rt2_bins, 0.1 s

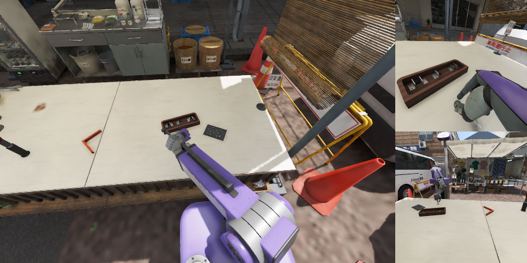R 594 232 832, 36 30 -89, 64 -77 0, 0, tips 16 39 120, 16 57 121, 6 36 85, -9 31 76, -18 32 68. Base. Head -5 54. Camera 28 166 1653, 59 -5 -81, -9 -100 0

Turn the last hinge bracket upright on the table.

0 118 124 126 130 125 103 255 127 124 129 127 132 129 128 129 129 128 128 130 127 128 129 128 128 128 128 128
